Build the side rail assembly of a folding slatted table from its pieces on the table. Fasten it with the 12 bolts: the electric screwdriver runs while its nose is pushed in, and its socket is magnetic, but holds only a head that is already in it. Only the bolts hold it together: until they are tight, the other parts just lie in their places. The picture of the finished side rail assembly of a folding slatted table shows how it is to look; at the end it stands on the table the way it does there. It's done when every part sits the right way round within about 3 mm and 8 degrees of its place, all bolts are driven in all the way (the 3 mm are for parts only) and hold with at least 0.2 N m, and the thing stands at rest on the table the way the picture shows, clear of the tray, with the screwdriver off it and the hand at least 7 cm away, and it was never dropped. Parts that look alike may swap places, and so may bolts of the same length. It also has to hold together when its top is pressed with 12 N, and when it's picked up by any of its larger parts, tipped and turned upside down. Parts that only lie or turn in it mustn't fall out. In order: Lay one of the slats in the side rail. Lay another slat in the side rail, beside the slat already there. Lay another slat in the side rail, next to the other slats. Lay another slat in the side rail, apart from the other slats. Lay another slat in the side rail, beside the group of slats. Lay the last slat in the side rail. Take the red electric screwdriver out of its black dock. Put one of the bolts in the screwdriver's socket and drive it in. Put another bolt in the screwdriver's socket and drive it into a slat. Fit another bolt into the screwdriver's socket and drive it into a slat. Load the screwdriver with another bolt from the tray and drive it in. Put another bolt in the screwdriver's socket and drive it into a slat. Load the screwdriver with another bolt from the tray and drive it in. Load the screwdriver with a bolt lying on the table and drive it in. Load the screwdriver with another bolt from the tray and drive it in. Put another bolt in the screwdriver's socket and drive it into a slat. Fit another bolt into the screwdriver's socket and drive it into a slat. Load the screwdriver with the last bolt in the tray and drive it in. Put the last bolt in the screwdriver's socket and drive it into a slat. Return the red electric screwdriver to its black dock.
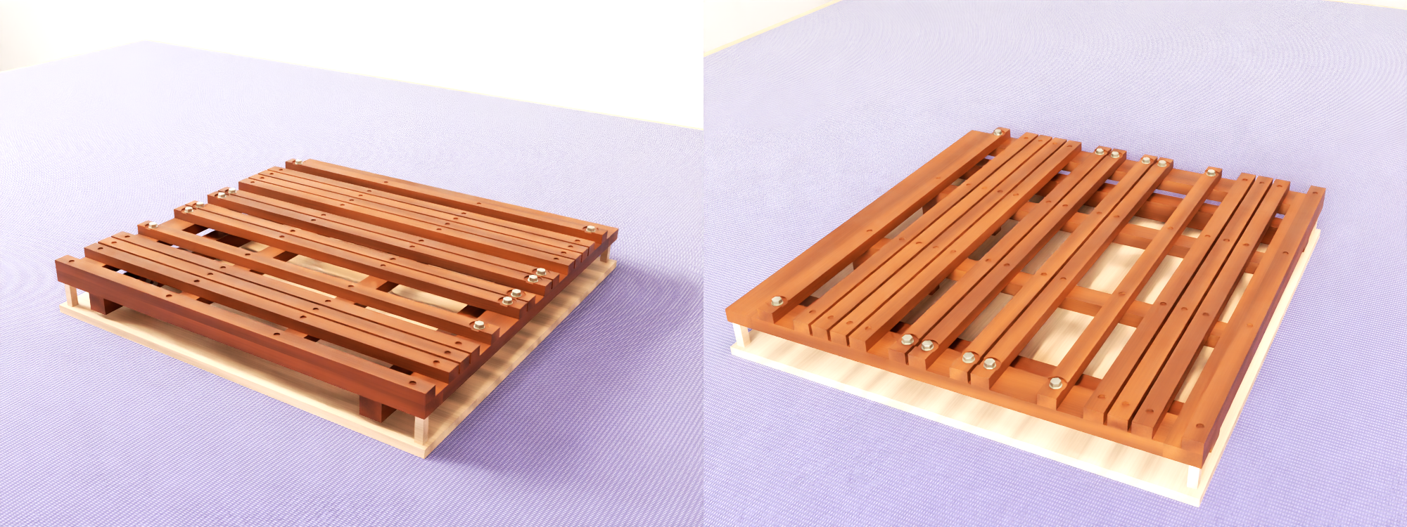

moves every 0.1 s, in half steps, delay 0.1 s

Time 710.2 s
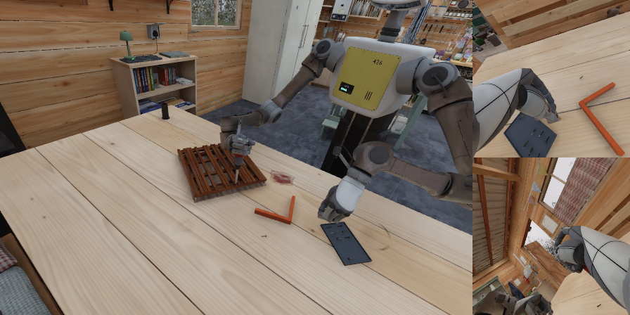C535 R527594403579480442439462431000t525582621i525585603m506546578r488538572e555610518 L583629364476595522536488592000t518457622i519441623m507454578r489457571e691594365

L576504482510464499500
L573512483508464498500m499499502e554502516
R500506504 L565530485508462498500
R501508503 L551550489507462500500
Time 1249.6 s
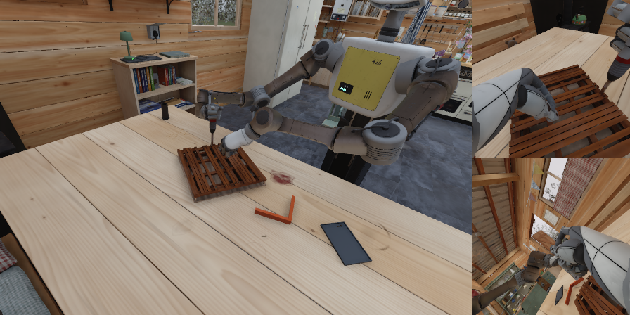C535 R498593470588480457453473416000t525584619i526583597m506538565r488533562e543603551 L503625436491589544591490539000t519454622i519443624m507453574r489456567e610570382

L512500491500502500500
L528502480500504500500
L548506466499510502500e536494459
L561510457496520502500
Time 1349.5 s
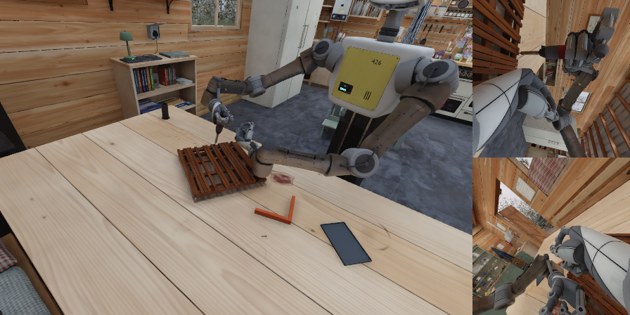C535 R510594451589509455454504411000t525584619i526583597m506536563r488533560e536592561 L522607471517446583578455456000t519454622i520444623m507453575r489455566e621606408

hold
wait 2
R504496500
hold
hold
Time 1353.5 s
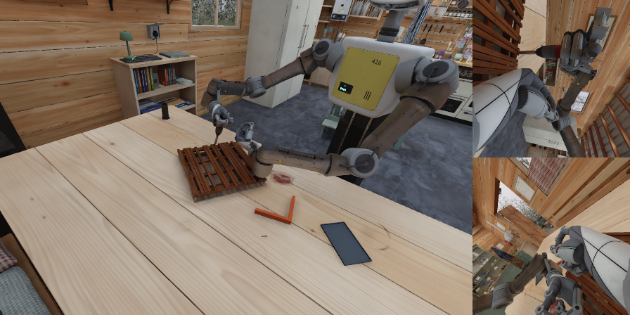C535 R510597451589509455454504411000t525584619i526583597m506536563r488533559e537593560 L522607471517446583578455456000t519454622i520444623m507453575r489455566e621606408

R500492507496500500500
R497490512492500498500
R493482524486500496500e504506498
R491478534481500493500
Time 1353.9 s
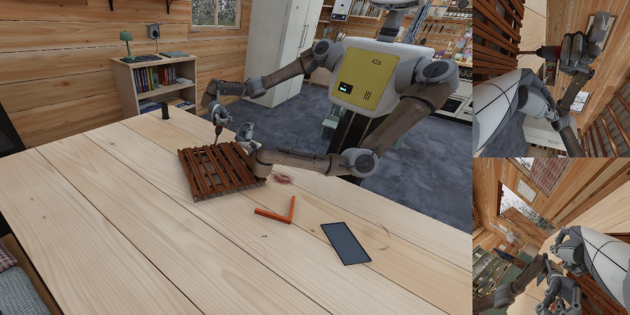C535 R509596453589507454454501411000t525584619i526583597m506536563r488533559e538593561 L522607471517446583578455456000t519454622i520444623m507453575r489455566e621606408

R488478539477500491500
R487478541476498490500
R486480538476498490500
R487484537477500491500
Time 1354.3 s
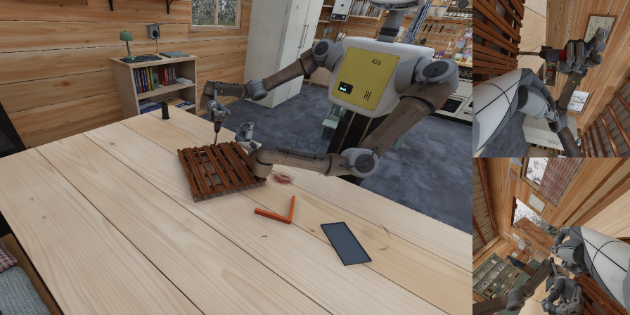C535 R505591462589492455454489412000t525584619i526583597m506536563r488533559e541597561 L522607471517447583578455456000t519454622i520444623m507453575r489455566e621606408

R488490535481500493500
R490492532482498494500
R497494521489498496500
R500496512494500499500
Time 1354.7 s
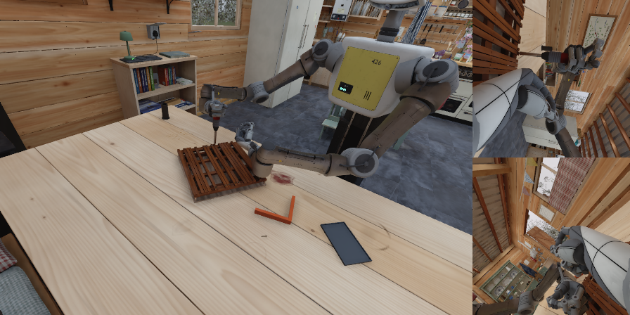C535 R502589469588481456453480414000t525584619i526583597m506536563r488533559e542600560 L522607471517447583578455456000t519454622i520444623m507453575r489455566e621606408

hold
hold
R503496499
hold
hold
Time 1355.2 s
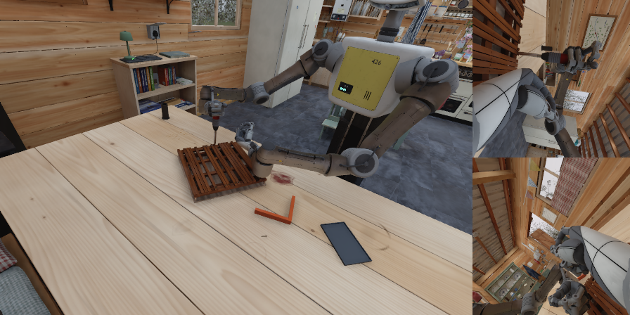C535 R502589470588479457453478415000t525584619i526583597m506536563r488533559e543600560 L522607471517446583578455456000t519454622i520444623m507453575r489455566e621606408

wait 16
R504494500
R504488500
R504484500
R504484498
R507490492503500502500
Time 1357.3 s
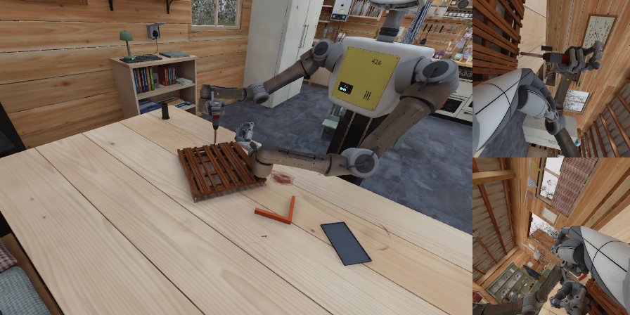C535 R502588470588479457453478415000t525584619i526583597m506536563r488533559e543600560 L522607471517446583578455456000t519454622i520444623m507453575r489455566e621606408

R510496483509500505500
R515502472516500508500
R518504462522500511500
R519506456523500512500
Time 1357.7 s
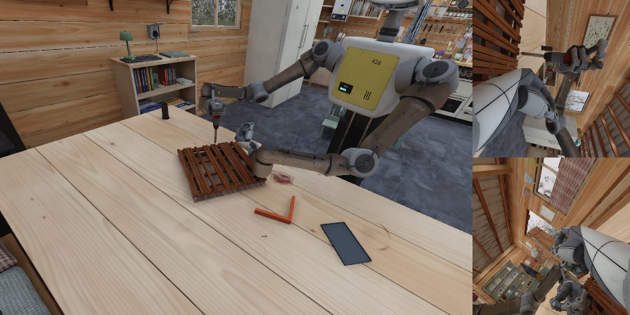C535 R504588466589485456454484413000t525584619i526583597m506536563r488533559e541598561 L522607471517446583578455456000t519454622i520444623m507453575r489455566e621606408

R522510452526500511500
R521514454528502512500
R520516458527502514500
R516514465522502511500
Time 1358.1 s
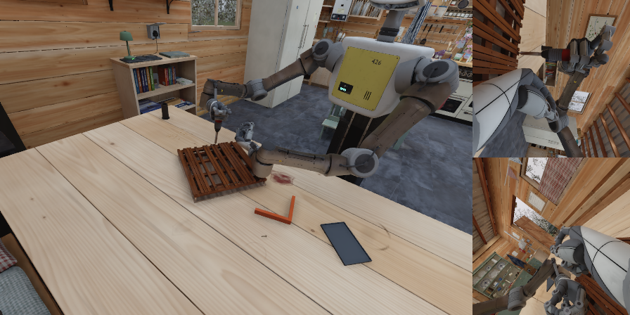C535 R507592456589500455455496411000t525584619i526583597m506536563r488533559e538594560 L522607471517446583578455456000t519454622i520444623m507453575r489455566e621606408

R514510473518502509500
R509506485
R506500494504500505500
R505498499502500504500
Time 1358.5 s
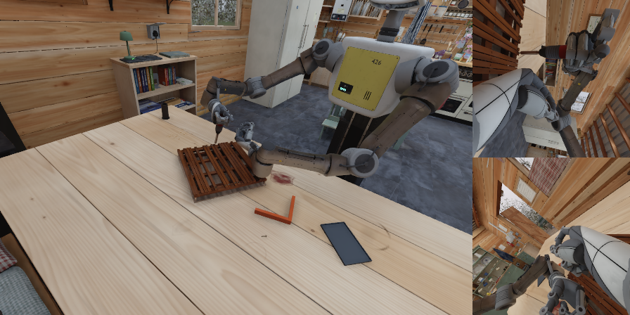C535 R509594451589508455454503411000t525584619i526583597m506536562r488533559e537593560 L522607471517446583578455456000t519454622i520444623m507453575r489455566e621606408

R503496499
hold
hold
hold
hold
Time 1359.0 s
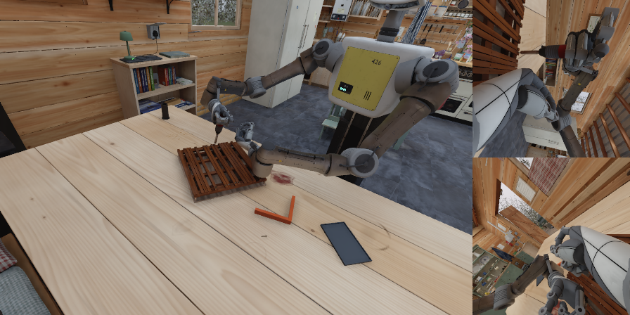C535 R509594451589509455454503411000t525584619i526583597m506536562r488533559e537593560 L522607471517446583578455456000t519454622i520444623m507453575r489455566e621606408

hold
hold
hold
hold
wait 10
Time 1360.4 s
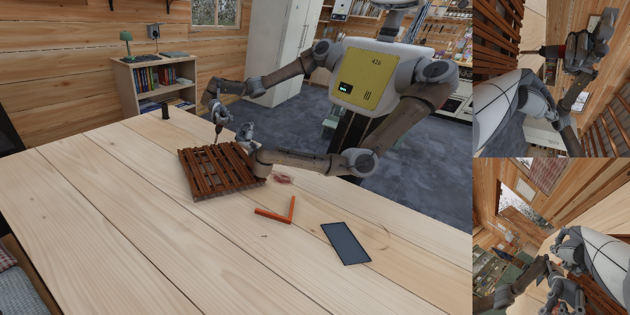C535 R509594451589509455454503411000t525584619i526583597m506536562r488533559e537593560 L522607471517446583578455456000t519454622i520444623m507453575r489455566e621606408

R504500500
R505502503502500501500
R505504503
R504502500
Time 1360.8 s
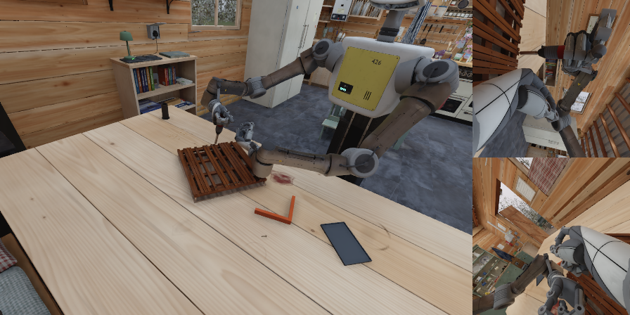C535 R509595452589509455454504411000t525584619i526583597m506536562r488533559e537593561 L522607471517446583578455456000t519454622i520444623m507453575r489455566e621606408

hold
R503500499
hold
R503500502
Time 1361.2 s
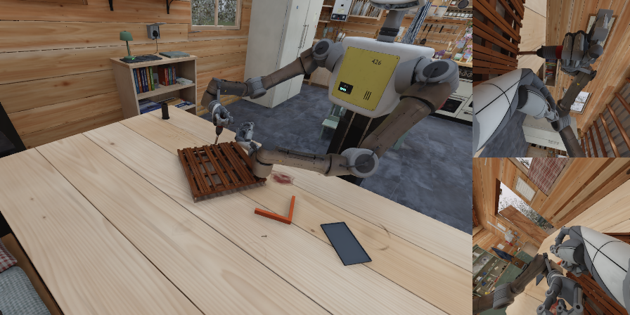C535 R510596452589509455454504411000t525584619i526583597m506536562r488533559e538593560 L522607471517446583578455456000t519454622i520444623m507453575r489455566e621606408

hold
hold
R502498501
R501498503
R499494509496500500500
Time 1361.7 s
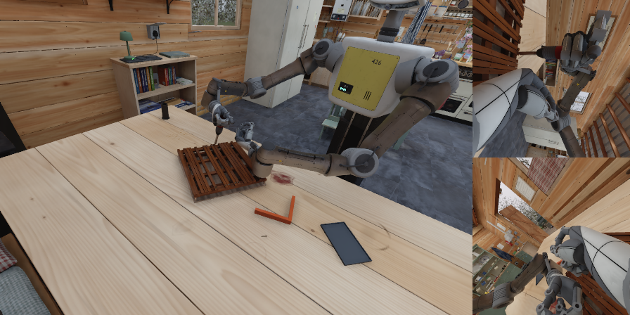C535 R509596452589509455454504411000t525584619i526583597m506536563r488533559e538593561 L522607471517446583578455456000t519454622i520444623m507453575r489455566e621606408

R498490515490500497500
R493484524485500494500
R488480535481500493500
R488480539477500491500
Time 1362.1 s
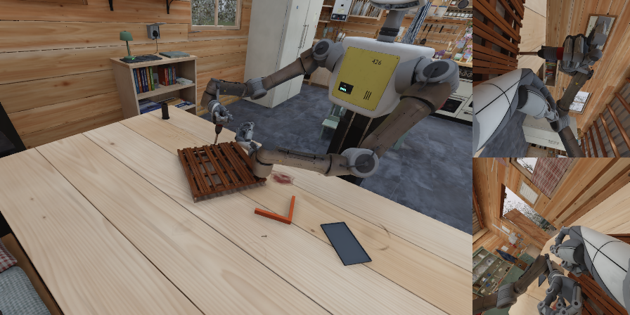C535 R508594455589504454454499411000t525584619i526583597m506536563r488533559e539595561 L522607471517446583578455456000t519454622i520444623m507453575r489455566e621606408

R488482539476500490500
R486486538477500488500
R486488538478498489500
R488492535482498491500
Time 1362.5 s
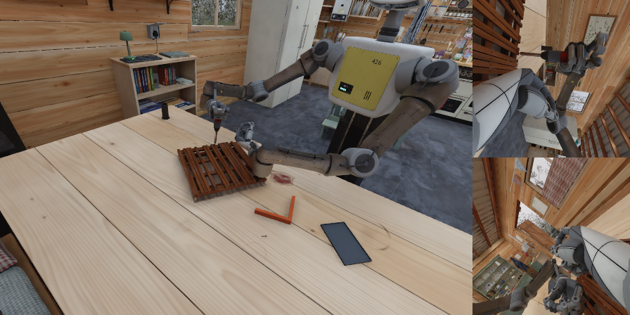C535 R504590465588489455453486413000t525584619i526583597m506536562r488533559e542599561 L522607471517447583578455456000t519454622i520444623m507453575r489455566e621606408

R490494529484498492500
R495498520488500493500
R498500511493500496500
R501502505
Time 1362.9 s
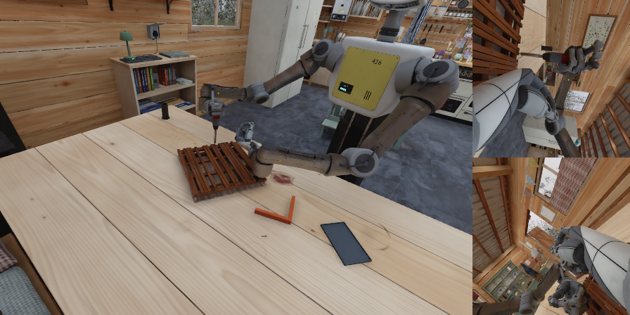C535 R502589470588481456453479414000t525584619i526583597m506536562r488533559e543600560 L522607471517447583578455456000t519454622i520444623m507453575r489455566e621606408

Re494496494
hold
hold
hold
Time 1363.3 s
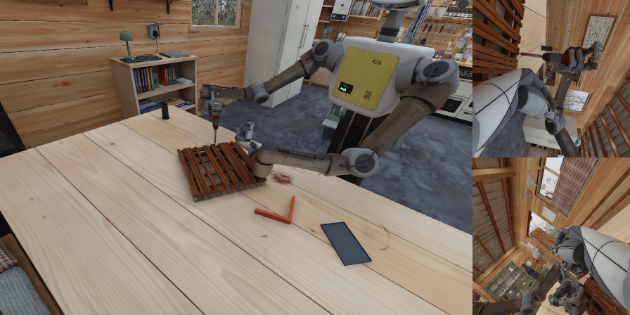C535 R502589471588481457453478414000t525584619i526583597m506536562r488533559e543600560 L522607471517447583578455456000t519454622i520444623m507453575r489455566e621606408

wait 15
R503500499
R503492499
R502486497501500498500
R505488487504500500500
R512494477511500504500
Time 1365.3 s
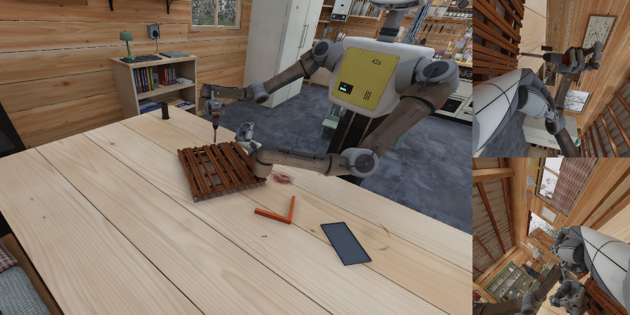C535 R502587470588480457453479414000t525584619i526583597m506536562r488533559e542600560 L522607471517446583578455456000t519454622i520444623m507453575r489455566e621606408

R517500468518500506500
R519504460521500508500
R519508456524502510500
R519512453528502512500
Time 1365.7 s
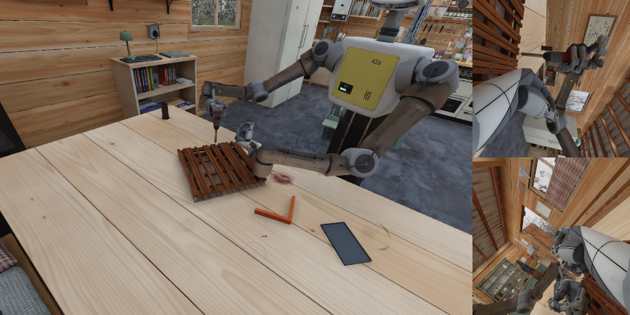C535 R504588464589488456454487412000t525584619i526583597m506536562r488533559e541598561 L522607471517447583578455456000t519454622i520444623m507453575r489455566e621606408

R519514456527502514500e478474498
R518512457523500512500
R513512466520502510500
R510510476516502508500
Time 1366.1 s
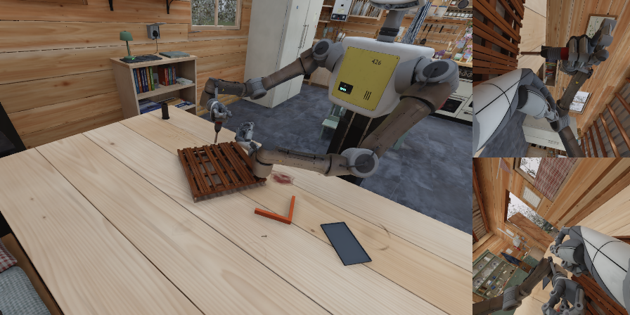C535 R508593454589503455455501411000t525584619i526583597m506536562r488533559e537593560 L522607471517446583578455456000t519454622i520444623m507453575r489455566e621606408

R507504488
hold
R504498500502500504500
hold
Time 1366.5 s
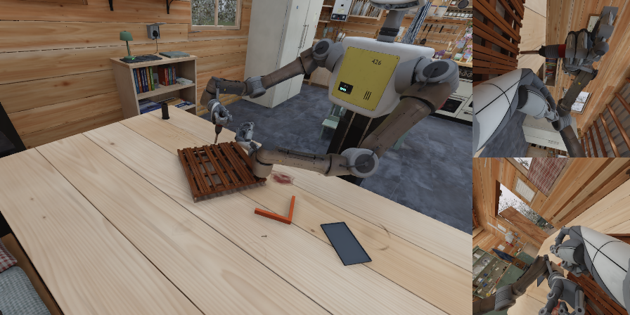C535 R509594451589508454454504411000t525584619i526583597m506536562r488533559e537592560 L522607471517446583578455456000t519454622i520444623m507453575r489455566e621606408

R503496499
hold
hold
hold
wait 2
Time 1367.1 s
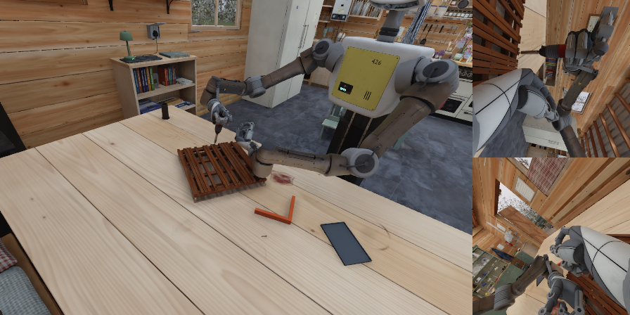C535 R508594451589509455454504411000t525584619i526583597m506536562r488533559e537592560 L522607471517446583578455456000t519454622i520444623m507453575r489455566e621606408

hold
hold
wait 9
R505500499
R508504498
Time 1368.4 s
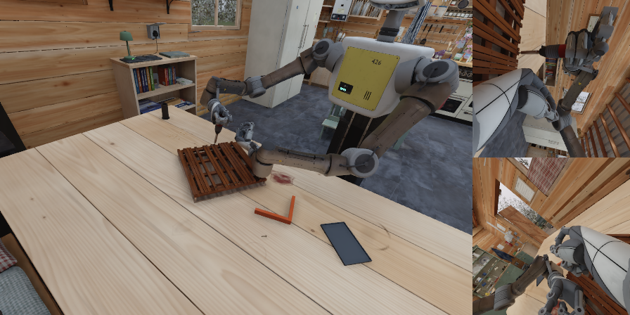C535 R509595451589509455454504411000t525584619i526583597m506536562r488533559e537592560 L522607471517446583578455456000t519454622i520444623m507453575r489455566e621606408

R508504498
R505502499
R504502500
hold
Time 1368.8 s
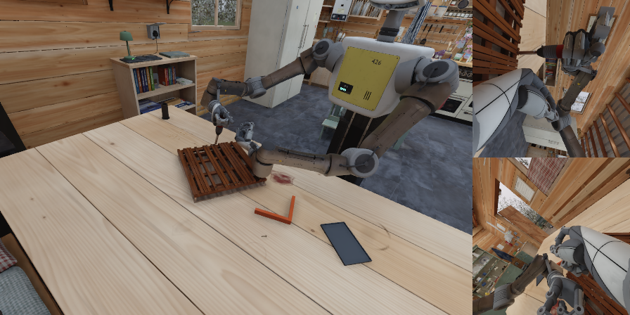C535 R509596451589509455454504411000t525584619i526583597m506536562r488533559e537593560 L522607471517446583578455456000t519454622i520444623m507453575r489455566e621606408

R503500499
hold
R503500499
R502500501
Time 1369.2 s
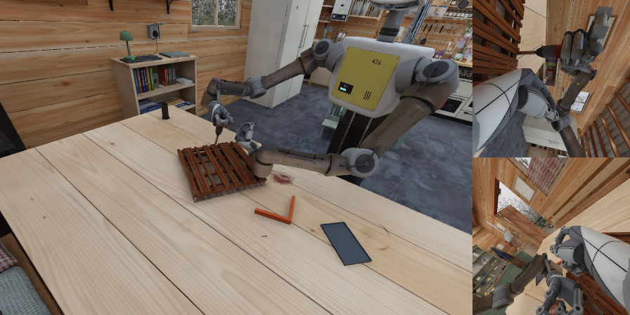C535 R509596451589509455454504411000t525584619i526583597m506536562r488533559e537593560 L522607471517446583578455456000t519454622i520444623m507453575r489455566e621606408

hold
R502498504
R502492508498500499500
R499488513492500498500
